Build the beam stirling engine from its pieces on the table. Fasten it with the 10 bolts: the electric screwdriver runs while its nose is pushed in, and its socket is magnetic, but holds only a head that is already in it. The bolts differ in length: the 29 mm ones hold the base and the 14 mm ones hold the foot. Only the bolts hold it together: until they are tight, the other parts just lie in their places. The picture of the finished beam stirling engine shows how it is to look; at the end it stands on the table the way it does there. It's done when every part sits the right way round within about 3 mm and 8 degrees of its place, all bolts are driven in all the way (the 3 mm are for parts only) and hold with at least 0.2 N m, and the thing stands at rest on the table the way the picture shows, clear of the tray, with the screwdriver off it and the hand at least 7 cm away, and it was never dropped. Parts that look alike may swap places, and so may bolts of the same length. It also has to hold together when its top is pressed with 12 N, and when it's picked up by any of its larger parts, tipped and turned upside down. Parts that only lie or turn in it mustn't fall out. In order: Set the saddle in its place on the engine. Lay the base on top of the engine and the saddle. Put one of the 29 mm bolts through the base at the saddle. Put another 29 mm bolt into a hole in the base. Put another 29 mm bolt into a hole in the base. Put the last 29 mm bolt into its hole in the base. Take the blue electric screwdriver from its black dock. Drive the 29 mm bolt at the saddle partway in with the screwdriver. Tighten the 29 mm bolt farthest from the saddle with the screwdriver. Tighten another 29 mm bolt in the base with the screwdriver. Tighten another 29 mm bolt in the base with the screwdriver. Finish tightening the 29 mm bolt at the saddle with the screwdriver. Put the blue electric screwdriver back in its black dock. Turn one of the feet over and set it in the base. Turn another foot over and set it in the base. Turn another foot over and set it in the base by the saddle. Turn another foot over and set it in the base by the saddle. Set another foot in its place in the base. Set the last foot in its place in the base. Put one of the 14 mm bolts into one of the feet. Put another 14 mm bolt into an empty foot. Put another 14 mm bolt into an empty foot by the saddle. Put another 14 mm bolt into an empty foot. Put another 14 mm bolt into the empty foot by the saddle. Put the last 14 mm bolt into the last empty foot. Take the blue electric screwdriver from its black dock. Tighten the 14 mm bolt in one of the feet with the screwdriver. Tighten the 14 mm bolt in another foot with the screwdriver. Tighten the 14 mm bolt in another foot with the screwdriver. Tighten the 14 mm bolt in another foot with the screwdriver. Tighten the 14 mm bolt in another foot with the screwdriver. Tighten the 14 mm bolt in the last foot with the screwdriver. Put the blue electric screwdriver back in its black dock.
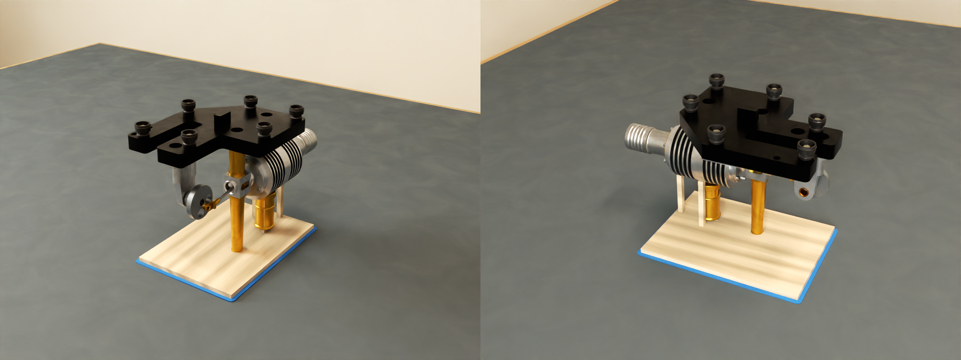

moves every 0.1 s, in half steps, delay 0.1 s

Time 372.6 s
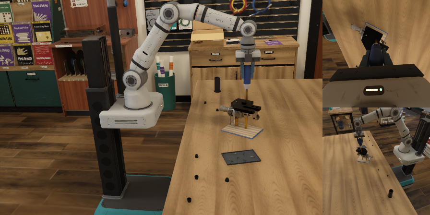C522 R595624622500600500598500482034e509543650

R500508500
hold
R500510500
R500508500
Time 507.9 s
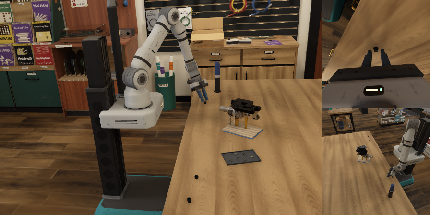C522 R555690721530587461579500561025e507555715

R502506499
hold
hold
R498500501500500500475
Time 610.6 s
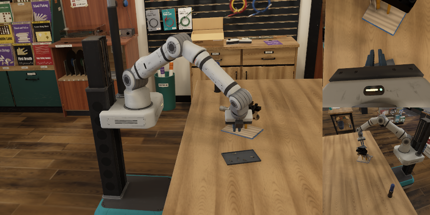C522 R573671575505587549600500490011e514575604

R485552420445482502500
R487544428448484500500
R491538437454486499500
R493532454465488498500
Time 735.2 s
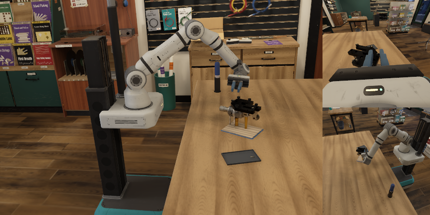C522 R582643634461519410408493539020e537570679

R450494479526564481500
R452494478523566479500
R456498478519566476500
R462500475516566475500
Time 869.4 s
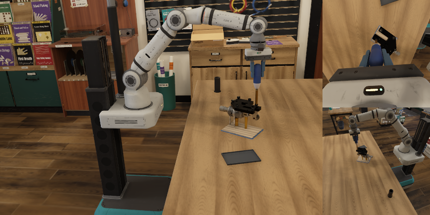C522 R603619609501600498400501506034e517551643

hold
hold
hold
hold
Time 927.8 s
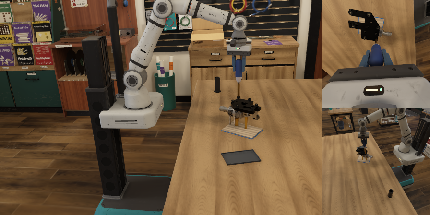C522 R588619637500600499411501545034e501537657

hold
hold
hold
hold
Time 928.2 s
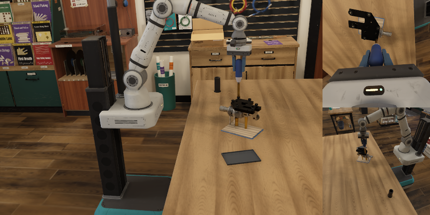C522 R588619637500600498411501545034e501537657

hold
hold
hold
hold
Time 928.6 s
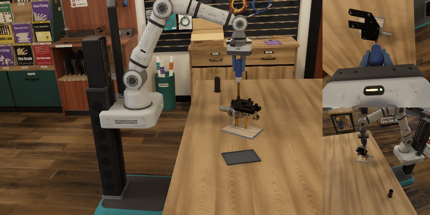C522 R588619637500600498411501545034e501537657

R498508501
hold
hold
R500508500
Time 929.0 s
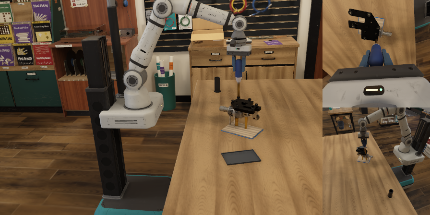C522 R588619637500600498411501545034e500537657

hold
hold
hold
hold
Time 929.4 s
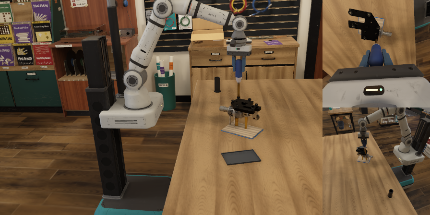C522 R588620637500600498411501545034e501537657

R499508498
hold
hold
R500508500
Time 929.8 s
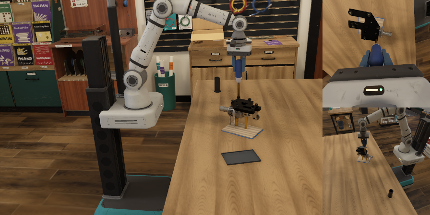C522 R588620637500600499411501545034e501537657

hold
hold
R500508500
hold
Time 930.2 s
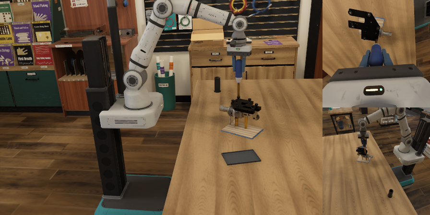C522 R588620637500600498411501545034e501537657

hold
hold
hold
R498510501
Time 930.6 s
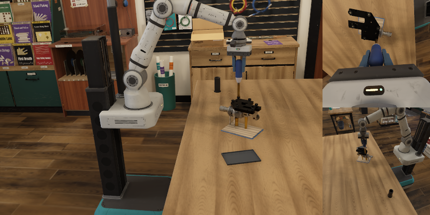C522 R588620637500600498410501545034e501537657

hold
R500508500
hold
R499508498
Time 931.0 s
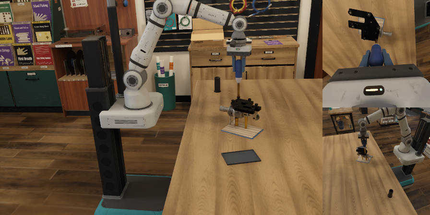C522 R588620637500600498410501545034e501537657

hold
hold
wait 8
R500502500
R498488501
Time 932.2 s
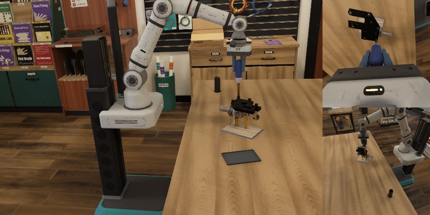C522 R588620637500600498411501545034e501537657

R501474506
R506462520
R515454542500502500500
R525462573
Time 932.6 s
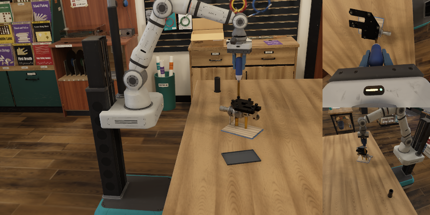C522 R588616639499600498411500545034e500537658

R533470596
R530480608502502499500
R525488611
R521494611
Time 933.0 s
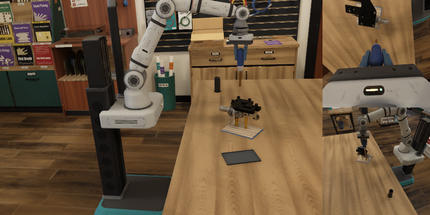C522 R594609657499600498411500546034e503538664

R519498612
R517500613500502500500
R513500613
R507502612
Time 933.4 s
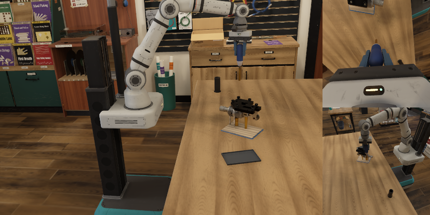C522 R598609680499600498412500547034e507541672

R505504611502502499500
R500506611
R494508612
R488508613500502500500
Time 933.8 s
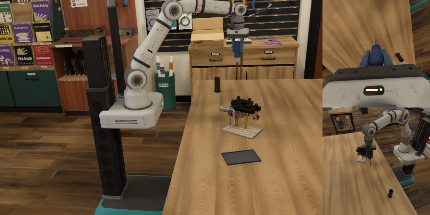C522 R599610703500600499412500548034e510544681

R482508611
R481508614
R480510615
R480510615502502499500
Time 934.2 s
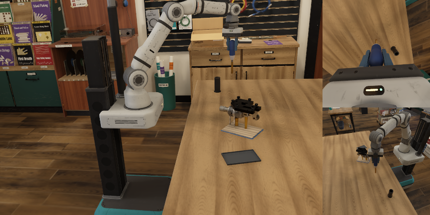C522 R596612726499600498413500549034e512547691

R478512612
R472516610500502500500
R467524608
R461530602500502500500
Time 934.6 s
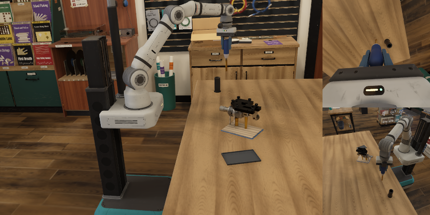C522 R592615749500600499413500550034e513552702

R458536592
R463548576
R475560554
R489572526
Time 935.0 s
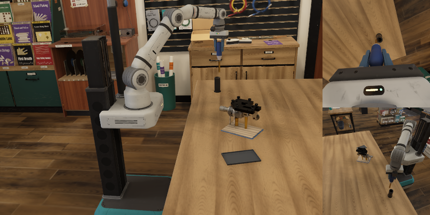C522 R584623769500600498414501551034e512557712

R496574505
R498576496
R497572499
R500562500
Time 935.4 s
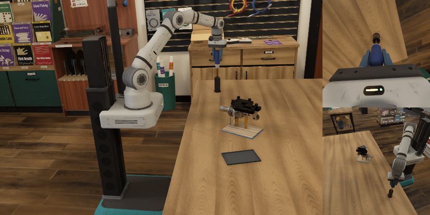C522 R582639772499600499414500551034e513560715

R500548500
R501532497
R499518498
R500506500
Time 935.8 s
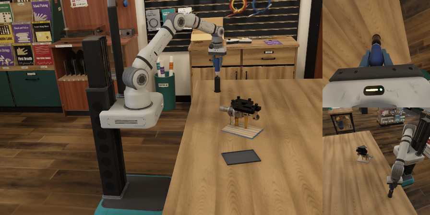C522 R582650772499600499414500551034e515563717

R500500500
hold
hold
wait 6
R497502499
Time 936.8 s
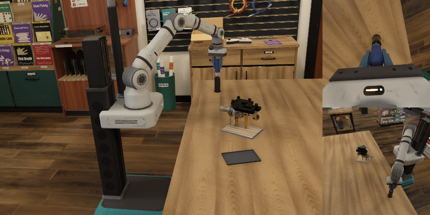C522 R583651772500600499414500551034e515563717

R497504499
R497506499
R497504499
hold
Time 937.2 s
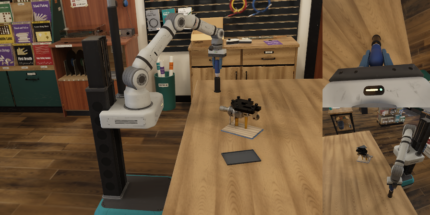C522 R582653772500600499414500551034e515563717

hold
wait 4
R500500500
R499502498
R499504498
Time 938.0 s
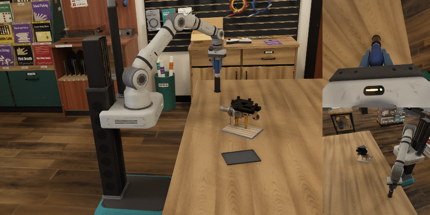C522 R582653772500600499414500551034e515563717

R500504500
R500504500
R500504500
R500504500
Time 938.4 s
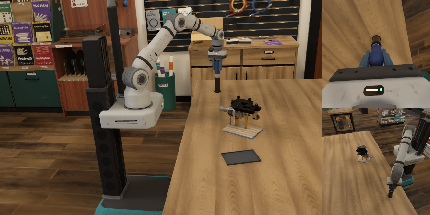C522 R582655772500600499414500551034e516564717

R500506500
R500506500
R499504498
R499504498
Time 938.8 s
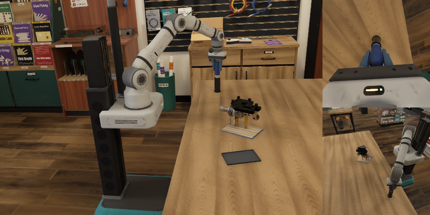C522 R582656772499600499414500551034e516564718

R500506500
hold
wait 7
R500508500500500500516
hold
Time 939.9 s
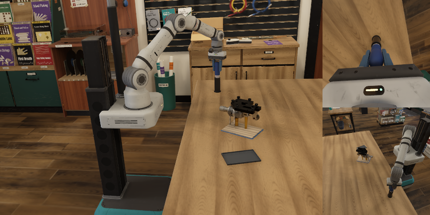C522 R582656772500600499414500551034e516564718

hold
hold
hold
hold
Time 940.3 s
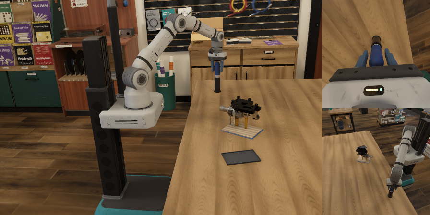C522 R582657772499600499414500551050e516565718

hold
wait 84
R500492500
R500480500
R500458500
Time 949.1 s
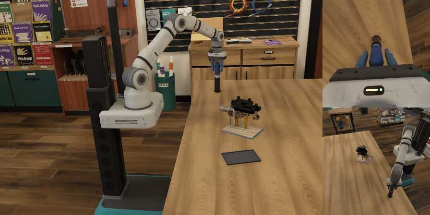C522 R582656772500600499414500551050e516565718

R500438500
R501430502
R498436501
R502446495
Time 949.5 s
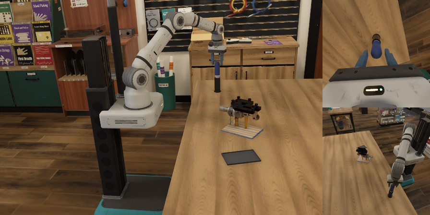C522 R582644772500600499414500551050e514561716

R507456483502502499500
R520466457509502495500
R537482428516502492500
R545492406519502490500
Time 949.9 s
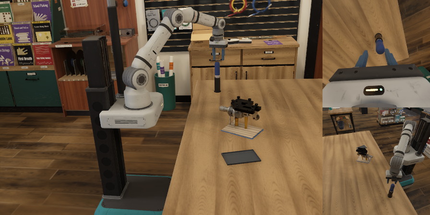C522 R585636766502600503414500551050e512557712

R546496399520504487500
R539498395520504487500
R533500392520504487500
R526502391520502487500
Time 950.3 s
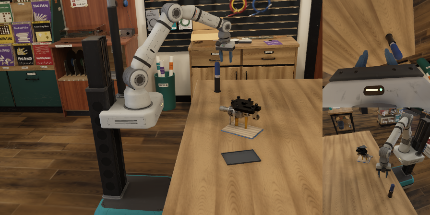C522 R594636745511598517415500553050e510548697

R517500391520502487500
R512498390518504488500
R508498387518504486500
R508500387518504486500
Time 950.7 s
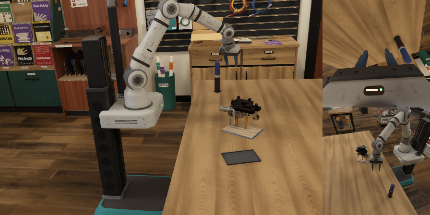C522 R598636723520593530417500555050e506541683

R508500387518502488500
R508500387520502487500
R505498386519502485500
R498498386519504485500
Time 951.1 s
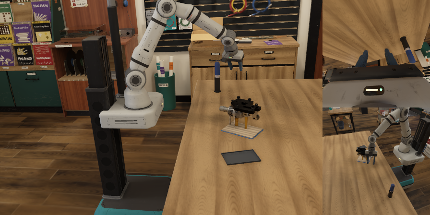C522 R599636700529586543418500557050e503538671

R494502387518504486500
R492506391518502488500
R487504391519502485500
R478504391519504485500
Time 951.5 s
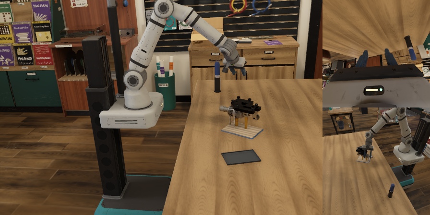C522 R598636677538576553419500559050e501537660

R472506392519504485500
R470510396518502486500
R466512398518502486500
R462512398519504485500
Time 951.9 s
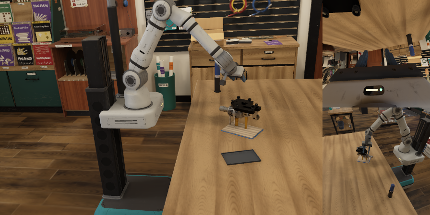C522 R593638654547563561420501560050e501539648

R456510396519504485500
R456510396518502486500
R454512397518502486500
R451514399519502485500
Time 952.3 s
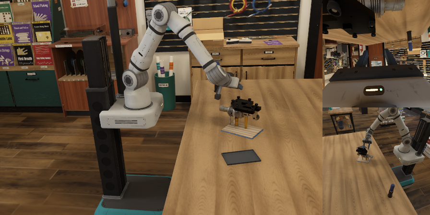C522 R584640633554550568422500562050e501543635

R446516399519504485500
R444518407518504486500
R440522417518502486500
R439524428518502486500
